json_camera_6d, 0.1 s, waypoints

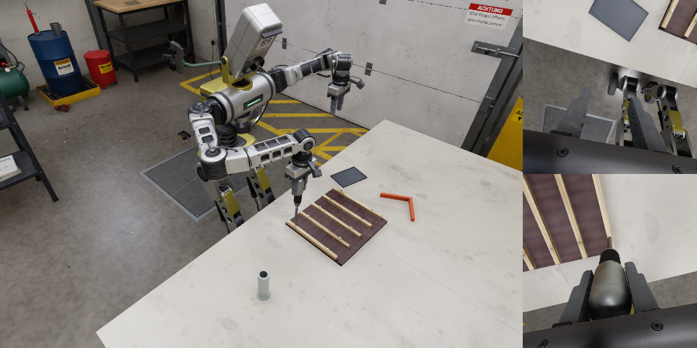R 134 55 1187, 0 78 63, -73 43 -53, 36. L 324 -279 1436, 0 77 63, -65 48 -59, 44. Base. Camera 1011, 0 -77 -63
{"right": {"position": [0.134, 0.055, 1.187], "rotation": [0.681, 0.463, -0.567, -0.732, 0.427, -0.530], "gripper": 0.036}, "left": {"position": [0.324, -0.279, 1.436], "rotation": [0.758, 0.410, -0.507, -0.652, 0.482, -0.585], "gripper": 0.044}, "base": [0.000, 0.000, 0.000]}

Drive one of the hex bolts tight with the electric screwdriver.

{"right": {"position": [0.136, 0.058, 1.187], "rotation": [0.678, 0.467, -0.568, -0.735, 0.423, -0.530], "gripper": 0.026}, "left": {"position": [0.324, -0.278, 1.436], "rotation": [0.756, 0.412, -0.509, -0.655, 0.480, -0.584], "gripper": 0.044}, "base": [0.000, 0.000, 0.001]}
